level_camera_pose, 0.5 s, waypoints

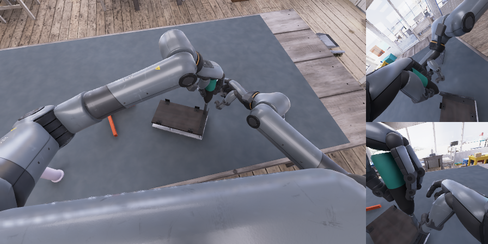R 125 550 395, -73 68 7, 3 -8 100, 28, tips 17 16 108, 27 77 109, 6 44 75, -13 41 67. L 93 477 364, 4 100 -2, -92 3 -38, 24, tips 17 -26 123, 25 -65 125, 6 -68 124, -14 -60 121. Base. Camera 690, 0 89 46, 100 0 0
R531637349427568507503492600028t500500500i500500500m500500500r500500500 L523619341504600498408503462024t500500500i500500500m500500500r500500500 B500500500

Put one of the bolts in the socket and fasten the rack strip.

R528628342407535491498519598029t500499499 L523619341504600498408503462009t505462484i498523491m499516494r499499500
